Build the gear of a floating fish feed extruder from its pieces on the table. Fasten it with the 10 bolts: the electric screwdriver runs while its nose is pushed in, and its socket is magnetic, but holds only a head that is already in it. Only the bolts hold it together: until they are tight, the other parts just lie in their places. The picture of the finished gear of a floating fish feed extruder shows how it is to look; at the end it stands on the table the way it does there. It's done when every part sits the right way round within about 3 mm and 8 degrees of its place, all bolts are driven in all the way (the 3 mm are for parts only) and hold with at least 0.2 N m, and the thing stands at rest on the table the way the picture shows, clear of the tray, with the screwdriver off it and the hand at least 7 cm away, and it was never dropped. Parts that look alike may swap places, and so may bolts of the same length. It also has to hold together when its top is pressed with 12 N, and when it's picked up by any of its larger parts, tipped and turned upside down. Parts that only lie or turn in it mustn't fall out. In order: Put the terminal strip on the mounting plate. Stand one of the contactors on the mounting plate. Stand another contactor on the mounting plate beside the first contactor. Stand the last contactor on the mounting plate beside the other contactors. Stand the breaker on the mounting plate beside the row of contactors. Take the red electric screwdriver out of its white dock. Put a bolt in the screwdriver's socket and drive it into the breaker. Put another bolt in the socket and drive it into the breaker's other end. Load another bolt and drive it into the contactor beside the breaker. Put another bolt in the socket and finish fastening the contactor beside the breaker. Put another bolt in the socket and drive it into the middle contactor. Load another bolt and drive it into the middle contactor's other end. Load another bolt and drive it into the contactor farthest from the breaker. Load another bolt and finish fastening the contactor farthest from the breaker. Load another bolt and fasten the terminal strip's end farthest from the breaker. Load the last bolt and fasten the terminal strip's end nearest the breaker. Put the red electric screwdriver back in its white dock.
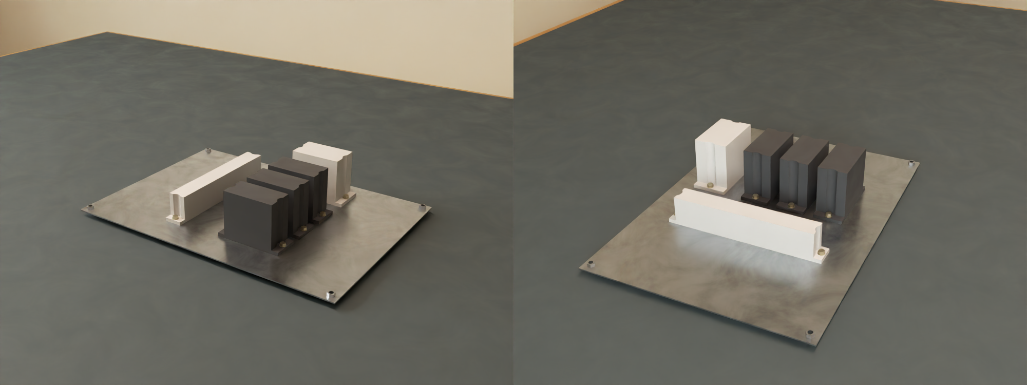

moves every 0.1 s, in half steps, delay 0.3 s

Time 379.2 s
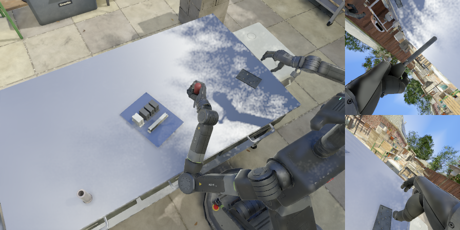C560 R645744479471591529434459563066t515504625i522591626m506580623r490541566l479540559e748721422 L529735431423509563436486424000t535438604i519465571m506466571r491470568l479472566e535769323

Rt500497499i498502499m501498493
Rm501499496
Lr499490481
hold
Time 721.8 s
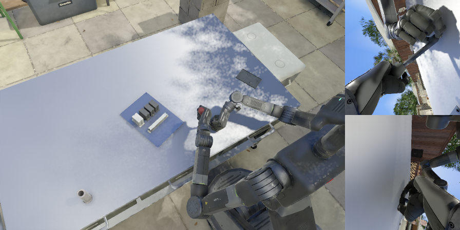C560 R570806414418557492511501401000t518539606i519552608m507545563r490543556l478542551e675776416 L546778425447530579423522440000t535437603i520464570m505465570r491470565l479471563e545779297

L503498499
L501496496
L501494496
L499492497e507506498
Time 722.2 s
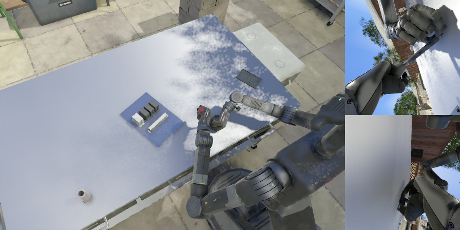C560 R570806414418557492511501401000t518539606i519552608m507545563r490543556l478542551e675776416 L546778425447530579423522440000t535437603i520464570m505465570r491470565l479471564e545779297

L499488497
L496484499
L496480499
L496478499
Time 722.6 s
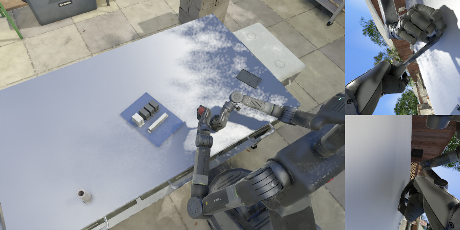C560 R569806414418557492511501401000t517539606i519552608m507545563r490543556l478542551e675776416 L546777425446529579423522440000t535437603i520464570m505465570r491470565l479471563e546780297

L494478498
R503500499t501503499i501497498m500499501l500500501 L492476497
Ri501496498 L494478498i500493484
L498486499
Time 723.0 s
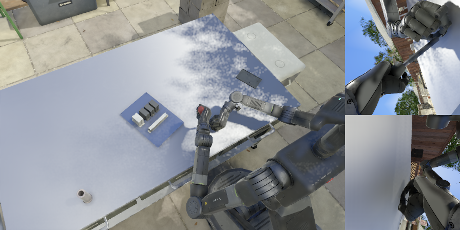C560 R569806415418557492511501401000t517541605i519550607m507545563r490543556l478542551e674776416 L545774424446529579423522440000t535437603i520464570m505465570r491470565l479471563e545779297

Rl501500500
Rt500504499m500501499
Rl500500499
Lm501490487
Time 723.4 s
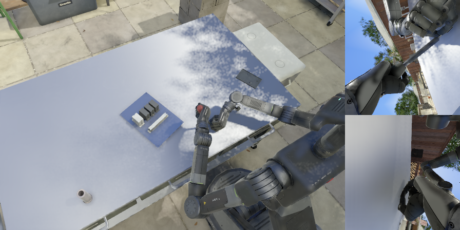C560 R569806414418557492511501401000t518541606i520550607m507544563r490543556l478542551e674776416 L543771424446529579423522440000t535437603i519464570m505465570r491470565l479471563e543777297

Rt501504498 Li501493485
hold
Rl501500500
Rm500499501 Lm500490487
hold
hold
hold
hold
hold
Lm499490487
hold
hold
L503496499
hold
Li502493485
hold
Lm500490487
hold
hold
hold
Li501493485
Lr498488492
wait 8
Lr499489491
hold
hold
hold
hold
Li500493485
hold
hold
hold
Lm501490487
hold
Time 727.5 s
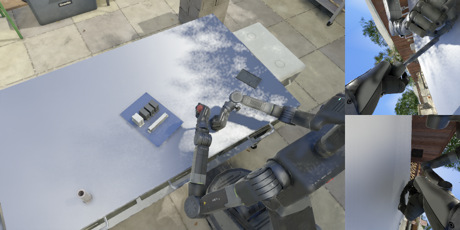C560 R569806414418557492511501401000t517541606i520550608m507544563r490543556l478542551e674776416 L543771424446529579423522440000t535437603i520464570m506465570r491470565l479471563e543777297

Li501493485
hold
Lm500490487
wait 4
Rt501505497i501495496r500500501l500499501 L502494501
R504498499t502511493i502490492m500500501l500499502 L494476498
R510494501t502514491i502487490m500500502r500500501 L482456498498498499500m499490487
R526480505498502499500t501509494i501492493m500500503r500499502 L458442500497488503500
R539460509494508500500t501504498i500499498m500500506r500498504l500500503 L439444504495478509500
R548438521485522501500t501493501i499509500r500498507l500499504 L421454508493466514500
R549424534475536504500t501490501i499511501m500500503r500499506 L409462513491456520500i502493485
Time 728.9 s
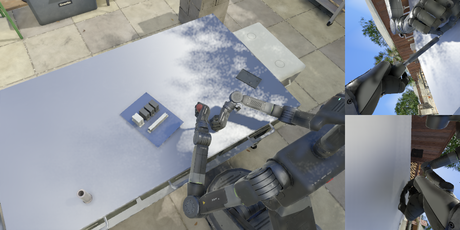C560 R570806414418557492511501401000t517542606i520550607m507544564r490543557l478541552e675776416 L542767424446529579423521439000t535437603i520464570m506465570r491470565l479471563e541776298

R550424545469544504500m500500502r500500504 L404470515491450520500
R549432549466548505500m500500502r500500502l500500502 L403470517490448522500
R552450552465550505500m500499504 L399470517490448522500e531514587
R556466553465550505500e577508478 L399470517490448522500m500490487
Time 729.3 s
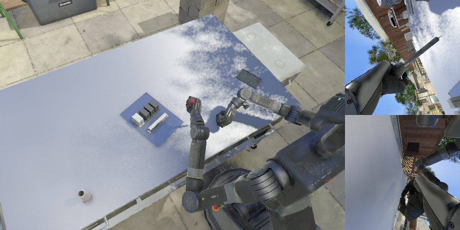C560 R578795419417556498497492400000t518537606i519557607m507544570r490540564l478540556e686777417 L526758425428526565436512424000t535437603i520464570m505465570r491470565l479471563e541777306

R557482554467548503500l501499502 L399474517490450522500
R556490553467548503500 L398478519491450520500i501493485
R554496553466550505500 L404494519492454518500
R551498549466550505500 L419514518492462516500
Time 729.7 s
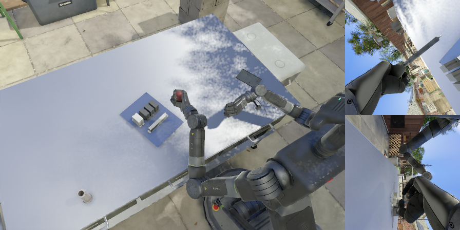C560 R588785430418556513466469411005t518532606i518561608m507543574r490540566l478540558e701779414 L505752428408517534465500406000t535437603i520464570m505465570r491470565l479471563e546779322

R546498544467550503500 L449542514494478511500
R543496540467550503500 L473560510r499488492
R538498537467550503500 L489564507
R534498535467548503500 L496554505
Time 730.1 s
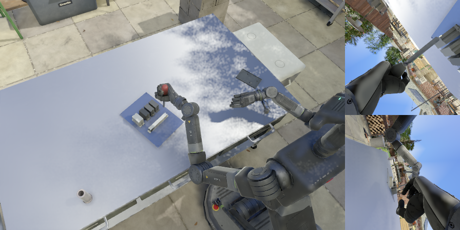C560 R599785441423558526441450437005t518532606i518561608m507543574r490540566l479539560e714780407 L485751430400505504496491400000t535437603i520464570m505465570r491470565l479471563e549776337

R532496535467548503500 L499532504
R530494534467548503500
R530494534467550503500
R532496535467550503500 L501496498
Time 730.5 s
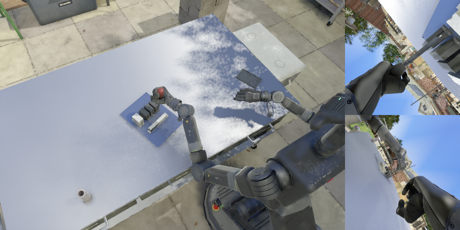C560 R607785449433564537426438473005t518532606i518561608m507543574r490540566l479539560e723780402 L481762432400503500500490400000t535437603i520464570m505465570r491469565l479471563e553778338

R534496535465552503500 L501496498503500499500
R534498537465550503500e406554416
R536500538465552503500 Lm501490487
R537500538465550503500e411526456 L501498498i500493485r499489491
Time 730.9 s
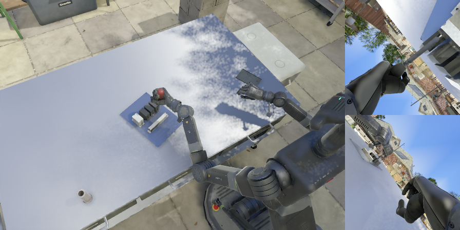C560 R614784456444572542425434512005t518532606i518561608m507543574r490540566l479539560e720786392 L481764432400503500500490400000t535437603i520464570m505465570r491469565l479471563e553778338

R541498542465550503500e435514486
R543498547466550501500e455504514
R547498548466550501500e467496529 Lm500490487
R548496551465550503500e475492542 Li501493485
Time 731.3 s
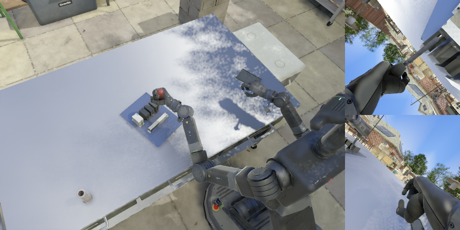C560 R622785464456580541438440551005t518532606i518561608m507543574r490540566l479539560e703794379 L481764432400503500500491400000t535437603i520464570m506465570r491469565l479471563e553778338

R549496553465550503500e483486555
R550498558465550503500e490480566
R548504557467550503500e496476571
R550514558468550501500e487476561
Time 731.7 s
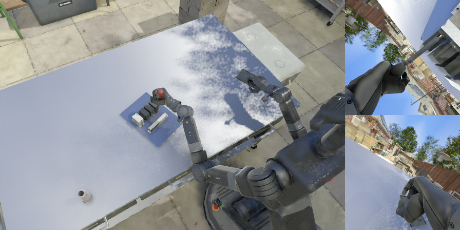C560 R631785473467588533461455580005t518532606i518561608m507543574r490540566l479539560e696794383 L481764432400503500500491400000t535437603i519464570m506465570r491469565l479471563e553778338

R550532556466550501500
R546544550468546501500 Lr498488492
R537548540474538502500e479486531 Lm499490487
R529542531480530502500
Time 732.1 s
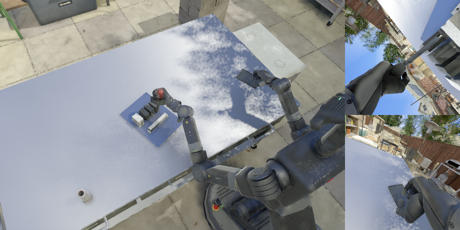C560 R641787484475594522493476597005t518532606i518561608m507543574r490540566l479539560e694790396 L481765432400503500500491400000t535437603i520464570m506465570r491469565l479471563e553779338

R519526517489518500500
R507508505496508501500
R501498498
Lm500490487r499489491
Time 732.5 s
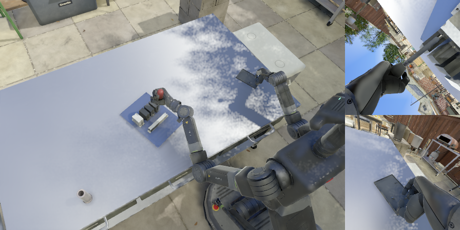C560 R648796492478597510520495598005t518532606i518561608m507543574r490540566l479539560e690787402 L481765432400503500500491400000t535437603i520464570m505465570r491469565l479471563e553778338

hold
hold
hold
hold
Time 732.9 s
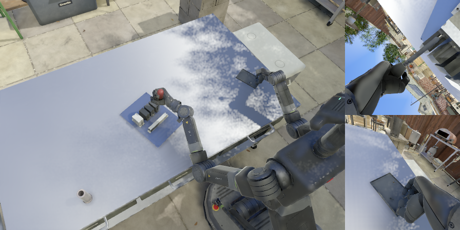C560 R649797493478597509523497597005t518532606i518561608m507543574r490540566l479539560e689787402 L481765432400503500500491400000t535437603i520464570m505465570r491469565l479471563e553778338

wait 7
Lm501490487
hold
hold
hold
Li502493485m500490487
Ll500488484
hold
Li501493485
hold
hold
hold
hold
Lm499490487
Ll499489484
hold
hold
hold
hold
Lm500490487
hold
Lr498488492
hold
hold
Li500493485
hold
hold
Lr499489491
hold
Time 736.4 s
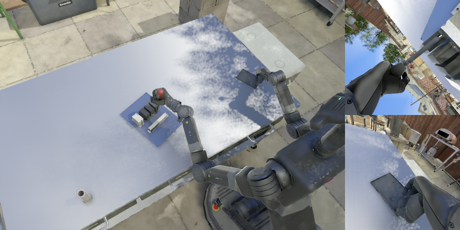C560 R649797493478597509523497597005t518532606i518561608m507543574r490540566l479539560e689787402 L481765432400503500500491400000t535437603i520464570m505465570r491469565l479470563e553778338

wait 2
Li501493486
Ll499489484
Lm501490487
hold
L500498500
L497500501
L495502502
L495502502
L497502503m500490486
L499502502
hold
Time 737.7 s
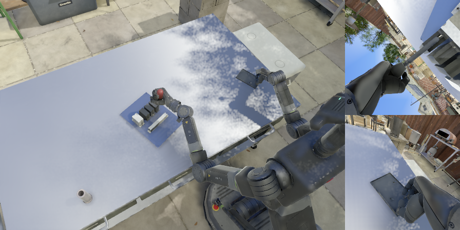C560 R649797493478597509523497597005t518532606i518561608m507543574r490540566l479539560e689787402 L481765433400503500500491400000t535437603i520464570m506465570r491469565l478470563e553778339

L501500498
L501500498
L501500496r499489490
L503498499i501492486
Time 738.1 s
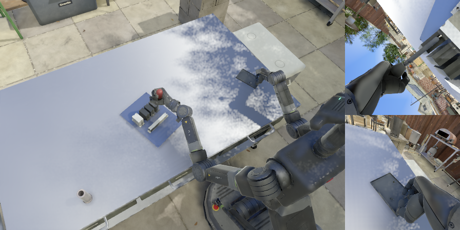C560 R649797493478597509523497597005t518532606i518561608m507543574r490540566l479539560e689787402 L480766433400503500500491400000t535437603i520464570m506465570r491469565l478470563e553778339

hold
L501496503
L497496501l500489483
L498496499
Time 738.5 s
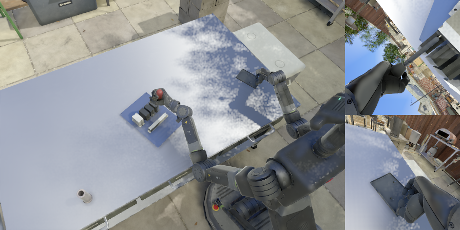C560 R649797493478597509523497597005t518532606i518561608m507543574r490540566l479539560e689787402 L480767433400503500500491400000t535437603i520464570m506465570r491469565l478470563e554778339

L498496495m499490486
L500496494
L504496495
L505498498i501492487
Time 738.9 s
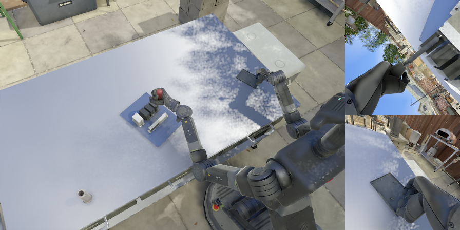C560 R649797493478597509523497597005t518532606i518561608m507543574r490540566l479539560e689787402 L480767434400503500500491400000t535437603i520464570m506465570r491469565l479470563e553778339

L504498501
L501498504m500490486
L499496504
L497496501
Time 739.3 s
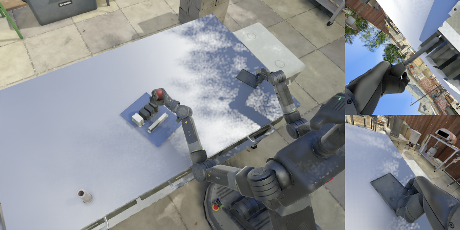C560 R649797493478597509523497597005t518532606i518561608m507543574r490540566l479539560e689787402 L480767433400503500500491400000t535437603i520464570m505465570r491469565l479470563e553778339

L495496496
L496496492
L501496492
hold
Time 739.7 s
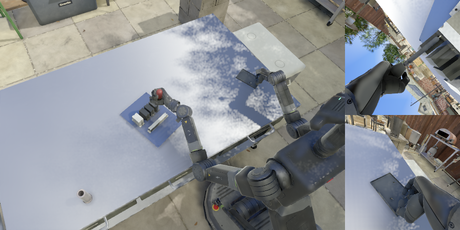C560 R649797493478597509523497597005t518532606i518561608m507543574r490540566l479539560e689787402 L480767434400503500500491400000t535437603i520464570m505465570r491469565l479470563e553778339

L504498499r498489491l499489483
hold
Lm501490486
Lr499489491
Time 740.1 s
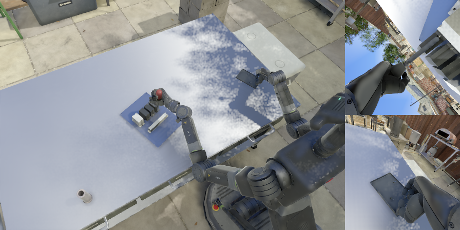C560 R649797493478597509523497597005t518532606i518561608m507543574r490540566l479539560e689787402 L479767433400503500500491400000t535437603i520464570m505465570r491469565l479470563e553778339

L503496499
hold
Lm500490486
hold
L501500498
L500504500
L500508500
L498508499
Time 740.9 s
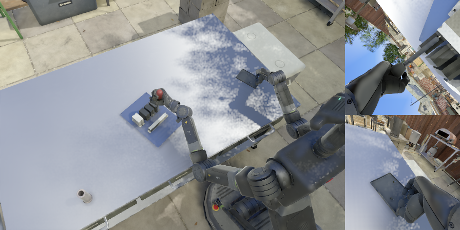C560 R649797493478597509523497597005t518532606i518561608m507543574r490540566l479539560e689787402 L480767433400503500500491400000t535437603i520464570m506465570r491469565l478470563e554778339

L499510497
L499510497
L498510499
Lm500490486
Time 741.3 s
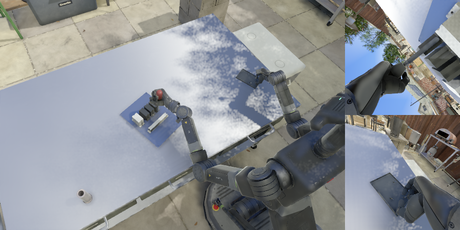C560 R649797493478597509523497597005t518532606i518561608m507543574r490540566l479539560e689787402 L480768433400503500500491400000t535437603i520464570m506465570r491469565l478470563e554778339

hold
hold
L501508498l500489483
hold
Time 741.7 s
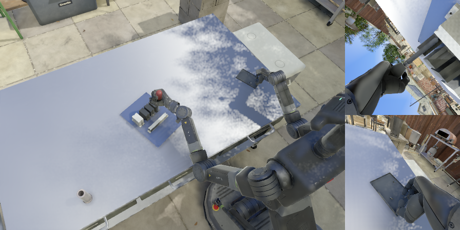C560 R649797493478597509523497597005t518532606i518561608m507543574r490540566l479539560e689787402 L479769434400504500499491400000t535437603i520464570m506465570r491469565l478470563e554778339

hold
L501508498
L501510498
hold
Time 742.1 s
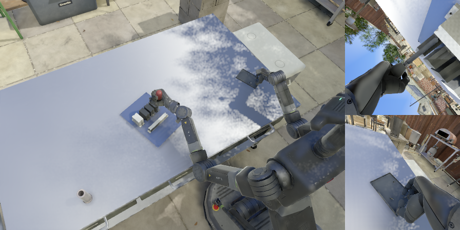C560 R649797493478597509523497597005t518532606i518561608m507543574r490540566l479539560e689787402 L479769434400504500500491400000t535437603i520464570m505465570r491469565l479470563e554778339

hold
hold
L501510498
Li500492488
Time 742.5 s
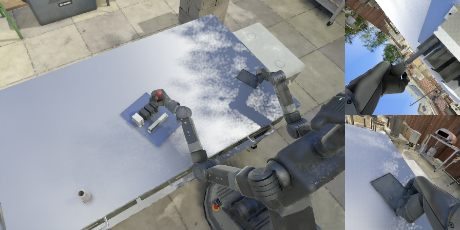C560 R649797493478597509523497597005t518532606i518561608m507543574r490540566l479539560e689787402 L479769434400504500500491400000t535437603i520464570m505465570r491469565l479470563e554778339

hold
hold
hold
hold
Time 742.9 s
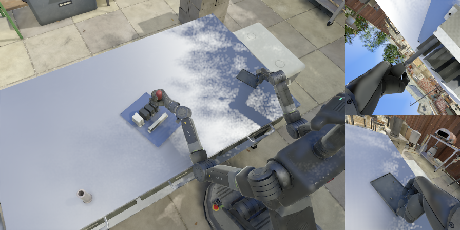C560 R649797493478597509523497597005t518532606i518561608m507543574r490540566l479539560e689787402 L479769433400504500500491400000t535437603i519464570m505465570r491469565l479470563e554778339

L501510498
hold
Li501492487
hold
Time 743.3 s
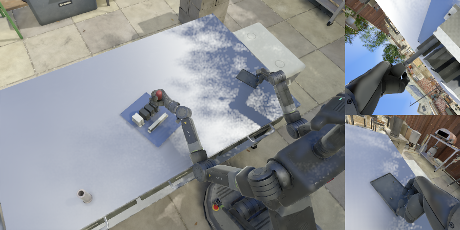C560 R649797493478597509523497597005t518532606i518561608m507543574r490540566l479539560e689787402 L479769433400504500500491400000t535437603i519464570m505465570r491469565l479470563e554778339

hold
L501510498
hold
hold
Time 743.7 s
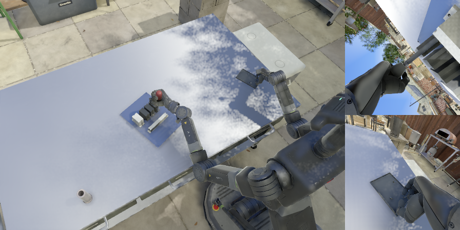C560 R649797493478597509523497597005t518532606i518561608m507543574r490540566l479539560e689787402 L479770433400504500500491400000t535437603i520464570m505465570r491469565l479470563e554778339

hold
hold
hold
L501510498
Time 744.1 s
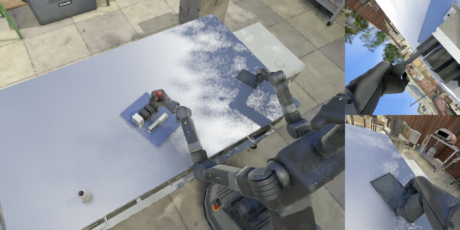C560 R649797493478597509523497597005t518532606i518561608m507543574r490540566l479539560e689787402 L479770433400504500500491400000t535437603i520464570m505465570r491469565l479470563e554778339

hold
Lr499489490
hold
Li502492488
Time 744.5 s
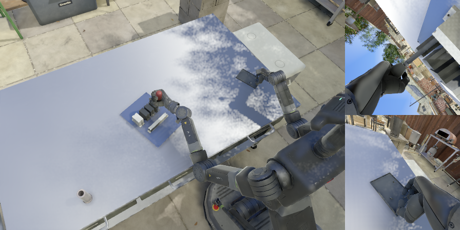C560 R649797493478597509523497597005t518532606i518561608m507543574r490540566l479539560e689787402 L479770433400504500500491400000t535437603i520464570m505465570r491469565l479470563e554778339

L501510498
hold
hold
Li501492488
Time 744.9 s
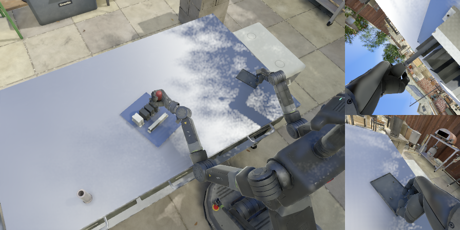C560 R649797493478597509523497597005t518532606i518561608m507543574r490540566l479539560e689787403 L479770433400504500500491400000t535437603i520464570m505465570r491469565l479470563e554778339

Ll499489483
Lr499489491
L503510499
Li501492487
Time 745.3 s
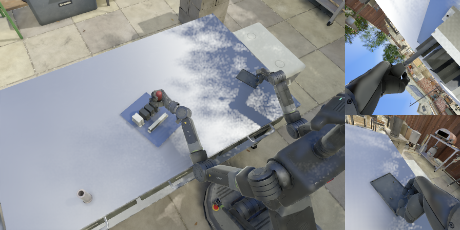C560 R649797493478597509523497597005t518532606i518561608m507543574r490540566l479539560e689787403 L479770433400504500500491400000t535437603i520464570m506465569r491470564l479471563e554778339

hold
hold
L501510498
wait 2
Le519510507
Ll500488484
